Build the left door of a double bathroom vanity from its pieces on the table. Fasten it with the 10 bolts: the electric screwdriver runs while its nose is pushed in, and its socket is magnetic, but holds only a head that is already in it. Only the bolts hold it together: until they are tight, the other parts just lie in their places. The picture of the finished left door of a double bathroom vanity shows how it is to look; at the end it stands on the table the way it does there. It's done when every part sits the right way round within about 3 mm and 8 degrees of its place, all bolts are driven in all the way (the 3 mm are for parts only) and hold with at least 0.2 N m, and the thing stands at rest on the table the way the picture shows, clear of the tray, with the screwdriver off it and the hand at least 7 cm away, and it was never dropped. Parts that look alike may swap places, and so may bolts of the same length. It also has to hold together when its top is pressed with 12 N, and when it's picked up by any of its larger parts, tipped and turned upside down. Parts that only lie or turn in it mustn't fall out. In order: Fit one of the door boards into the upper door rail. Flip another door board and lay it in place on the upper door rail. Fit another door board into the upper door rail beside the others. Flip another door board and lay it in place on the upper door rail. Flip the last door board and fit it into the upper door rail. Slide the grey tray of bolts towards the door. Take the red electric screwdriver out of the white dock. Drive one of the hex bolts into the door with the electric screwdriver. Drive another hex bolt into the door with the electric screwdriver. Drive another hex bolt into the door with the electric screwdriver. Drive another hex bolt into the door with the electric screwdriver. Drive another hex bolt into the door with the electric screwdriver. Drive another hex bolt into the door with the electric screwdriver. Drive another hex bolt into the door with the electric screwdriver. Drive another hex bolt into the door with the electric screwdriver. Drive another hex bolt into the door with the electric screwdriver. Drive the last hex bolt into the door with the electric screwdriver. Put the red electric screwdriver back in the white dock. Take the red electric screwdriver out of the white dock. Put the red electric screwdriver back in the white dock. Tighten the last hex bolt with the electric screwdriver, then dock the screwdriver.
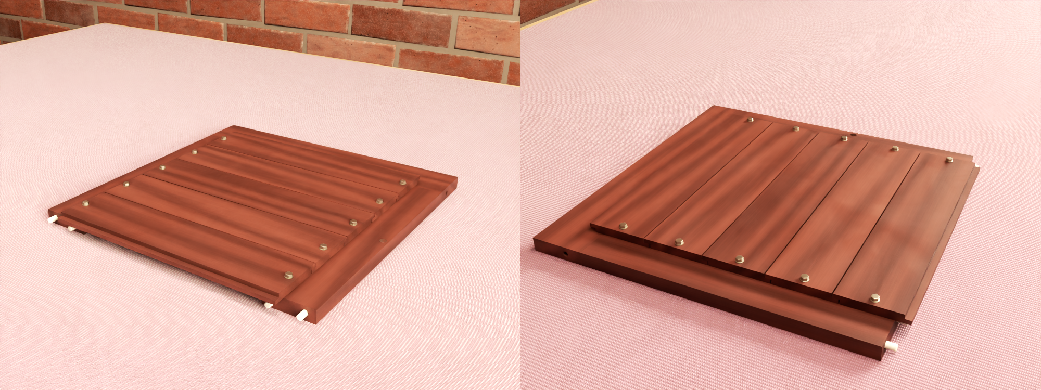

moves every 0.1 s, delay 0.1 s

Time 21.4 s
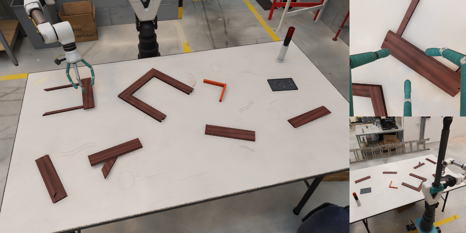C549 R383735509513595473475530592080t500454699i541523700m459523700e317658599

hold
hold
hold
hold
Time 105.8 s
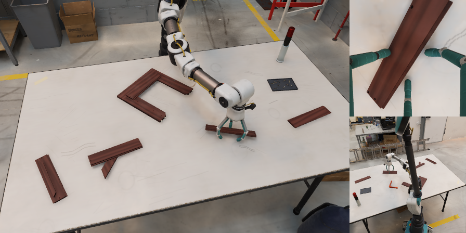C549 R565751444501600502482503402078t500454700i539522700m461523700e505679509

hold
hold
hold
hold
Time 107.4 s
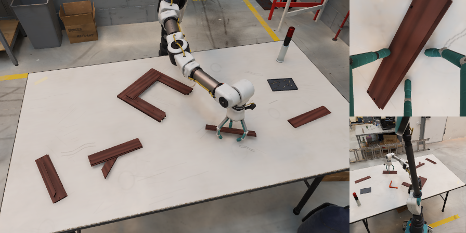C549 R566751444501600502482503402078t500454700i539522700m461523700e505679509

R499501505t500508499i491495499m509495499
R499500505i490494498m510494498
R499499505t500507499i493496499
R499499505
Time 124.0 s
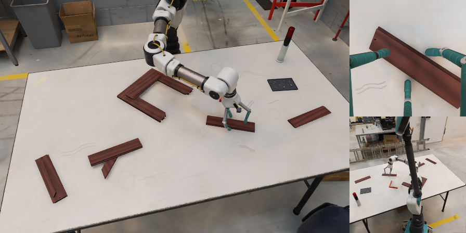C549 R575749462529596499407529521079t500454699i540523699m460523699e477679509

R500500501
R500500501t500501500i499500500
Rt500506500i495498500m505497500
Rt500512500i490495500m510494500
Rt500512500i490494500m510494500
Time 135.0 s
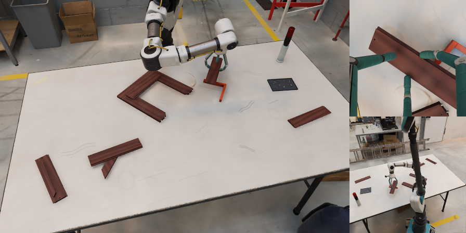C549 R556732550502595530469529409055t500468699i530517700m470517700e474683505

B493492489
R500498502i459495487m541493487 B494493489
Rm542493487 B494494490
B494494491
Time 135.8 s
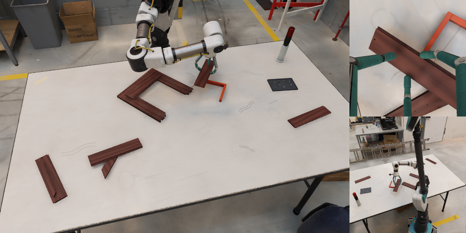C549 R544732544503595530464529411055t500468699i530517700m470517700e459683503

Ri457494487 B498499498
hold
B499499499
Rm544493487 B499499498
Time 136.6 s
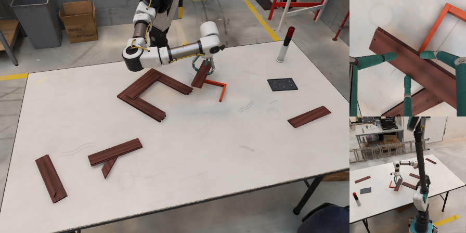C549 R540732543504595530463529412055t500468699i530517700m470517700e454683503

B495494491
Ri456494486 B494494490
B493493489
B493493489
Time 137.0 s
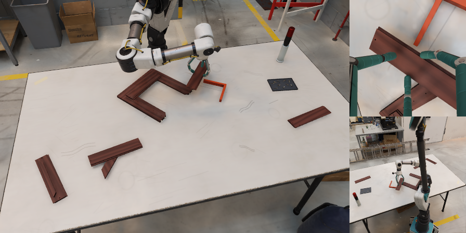C549 R534732540504595530460529413055t500468699i530518700m470517700e448683502

B493492488
B493492488
B492491488
B492492488
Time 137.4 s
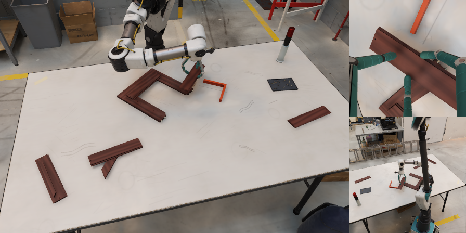C549 R526732537505595529457529414055t500468699i530518700m470517700e439683502

B492492487
B493493488
B493493489
B494493490
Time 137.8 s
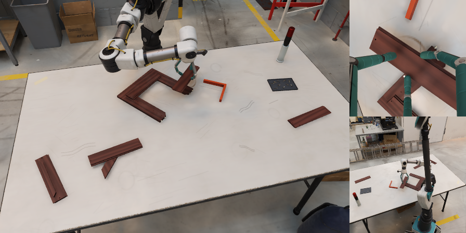C549 R517732534507595529454529416055t500468699i530518700m469517700e429683502

B494493490
Rm544494486 B495494491
Ri457493486 B495495493
B497496494
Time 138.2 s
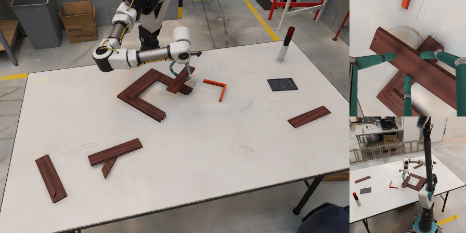C549 R511732532507595529452529417055t500468699i530518700m470517700e421683503

B497497496
B498499497
hold
hold
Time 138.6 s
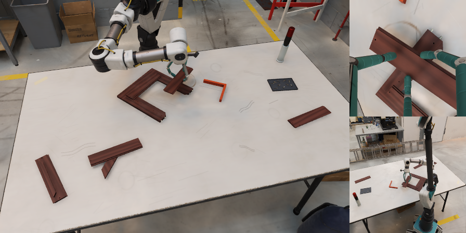C549 R508732531508595529451529418055t500468699i530518700m470518700e418683503

B499498498
B498497497
B497496495
B497496494
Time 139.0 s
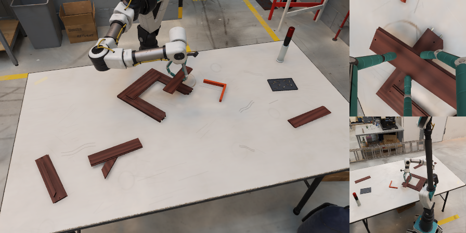C549 R507732531508595529451529418055t500468699i530518700m470518700e416683503

B496495493
B495494492
B494494490
Ri457492486 B493493489
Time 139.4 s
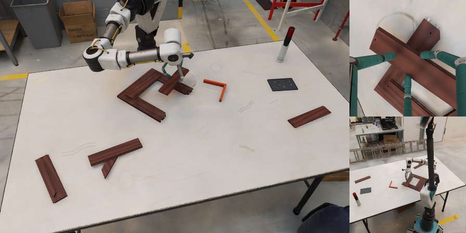C549 R501732529508595529449529419055t500468699i530518700m470518700e411683503

B493493488
B493492488
B493492488
B492491488
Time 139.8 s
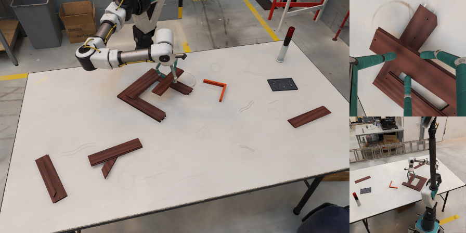C549 R493732527509595528446529421055t500468699i530517700m470518700e402683504

B492492488
B492492488
B493493488
B494493489
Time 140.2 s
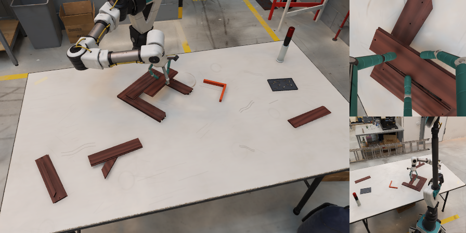C549 R484732525510595528444529423055t500468699i530517700m470518700e393683506

B494493490
B494494491
Rm544493486 B495495492
B496496494
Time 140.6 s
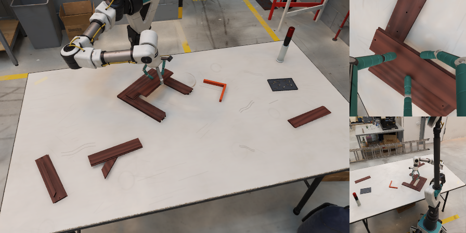C549 R477732524511595528441529424055t500468699i530517700m470518700e385683507

B497496495
B498498496
hold
hold
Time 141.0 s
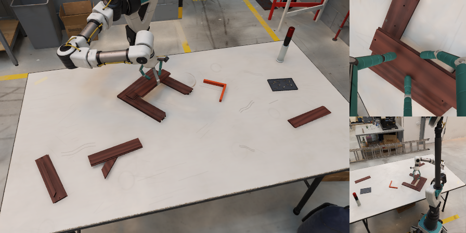C549 R474732523512595528440529425055t500468699i530517700m470518700e381683508

hold
hold
hold
hold
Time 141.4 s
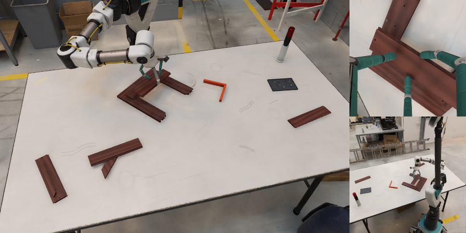C549 R474732523511595528440529425055t500468699i530517700m470518700e381683508

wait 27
Rm543492486
hold
hold
hold
hold
hold
hold
hold
hold
hold
hold
hold
hold
R501504501
R504513501m544493486
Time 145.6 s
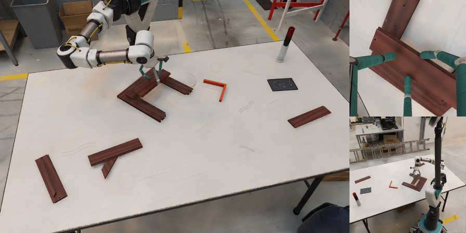C549 R474732523511595528440529425055t500468699i530517700m470517700e381683508

R505521501
R505525500
R503520500
R501512501
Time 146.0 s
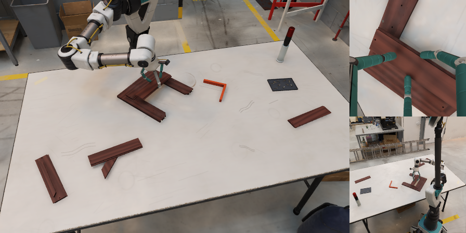C549 R476739523511595528441529425055t500468699i530517700m470518700e381685508

R501504501
R501500501499500500500
hold
hold
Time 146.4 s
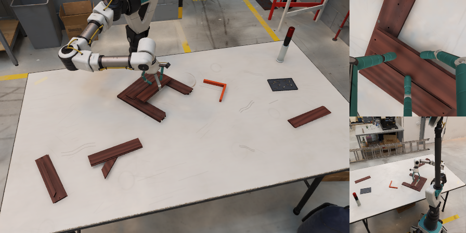C549 R476741523511595528440529425055t500468699i530517700m470518700e381686508

R500498502
hold
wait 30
R499500501
R497504501
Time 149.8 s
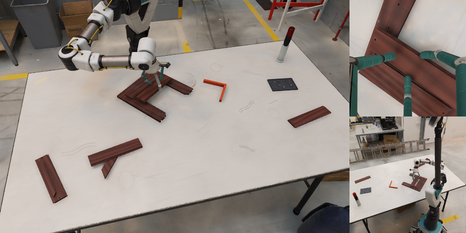C549 R476741523511596527440528425055t500468699i530517700m470518700e381686508

R495509502
R495511502
R497510502
hold
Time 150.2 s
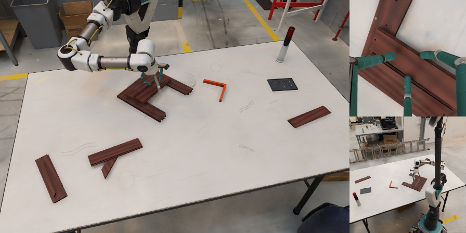C549 R475744523511596527440528425055t500468699i530517700m470518700e380686509

R500502501
hold
hold
hold
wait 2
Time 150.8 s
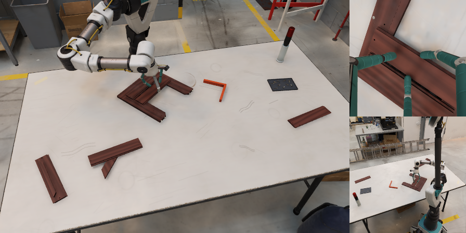C549 R474745523511596527440528425055t500468699i530517700m470518700e379686509

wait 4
Rt500496500i459494487m541494487
R501499503i461495488m540495488
Ri460495488
R501498504t500496500i464497489m537496489
R501498503t500498500i463496488
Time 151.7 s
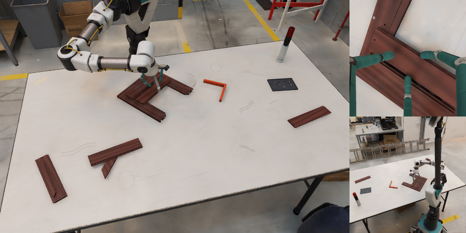C549 R475745523511596527440528425058t500464699i530518700m470518700e379686509

R501498503t500495500i468499490m533498490
Rt500496500i469499490m531499490
Ri470498491m530499491
Ri471497491m529498491
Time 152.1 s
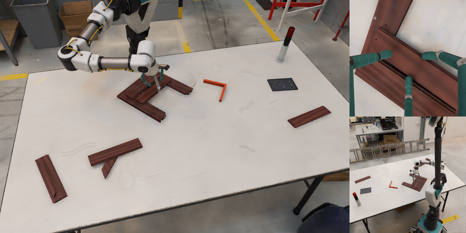C549 R475745524511596527440528425064t500458699i531522699m470520699e380687509

Ri472496492m527497492
Ri473496492m526497492
Ri474496493m525497493
Rt500499500i476496494m524497494
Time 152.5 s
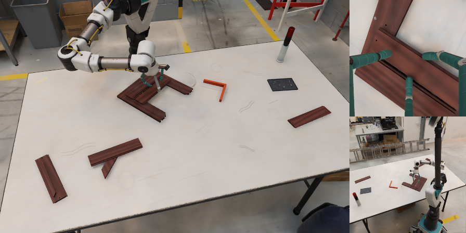C549 R475745524511596527440528425065t500458699i530522698m469521698e380687509

Rt500498500i479497495m521498495
Ri480497495m520498495
Ri481497496m518498496
Ri483497497m517498497
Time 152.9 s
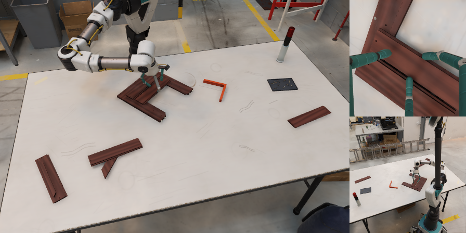C549 R475745524511596527440528425066t500456699i530522698m469522698e380687509

Ri485497497m516498497
Ri486497497m514498497
Ri488497498m513497498
Ri489498498m511497498
Ri491498499m510498499
Ri492498499m508498499
Ri494498499m506498499
Ri495498500m505498500
Ri496499500m503498500
Ri498499500m502499500
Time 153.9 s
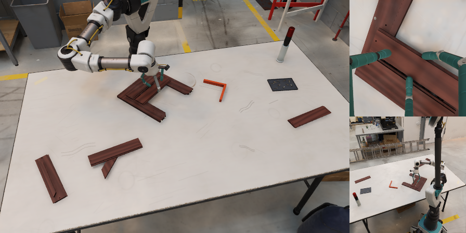C549 R475745524511596527440528425066t500456699i531521699m470521699e380687509

Ri499500500m500499500
Ri501500500m499500500
Ri503500500m497500500
Ri506501500m494501500
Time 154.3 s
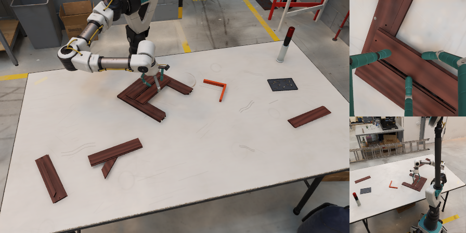C549 R475745524511596527440528425066t500456699i531521699m469520699e380687509

Ri506501500m494501500
Ri505501500
Rm497501500
hold
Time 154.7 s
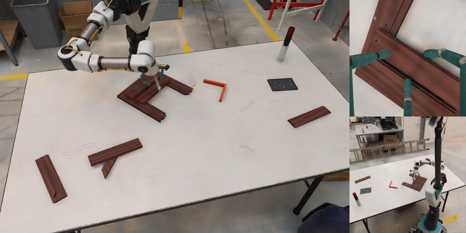C549 R475745524511596527440528425075t500456699i538522699m462522699e380687509

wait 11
R501496501500501500500
R502489499499503502500
R504486495498508507500t500498500i502502500m498501500
R508490488495517515500
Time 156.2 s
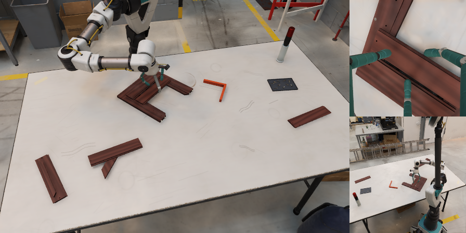C549 R475744524511596527439528426075t500456699i538522699m461522699e380686509

R511497483492525522500t500498500
R514502479490530525500e555498486
R513505480489529524500e551492488
R511507484490524519500e540487491
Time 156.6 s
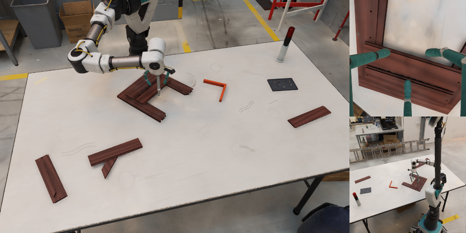C549 R477743517495598519418507444079t500454699i540523699m460523699e392687505

R507508489492517513500
R503505494495509507500
hold
hold
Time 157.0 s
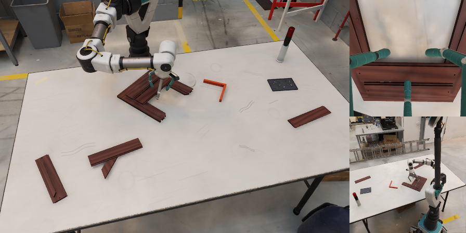C549 R479745513483598514409490460080t500454699i540523699m460523699e403683502

R500499501499500500500
hold
hold
hold
hold
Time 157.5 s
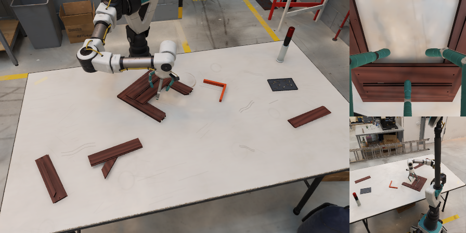C549 R479746513483598513409489460080t500454699i540523699m460523699e404683502

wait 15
R497500504
R490501509e489498501
R485503513
R484505513
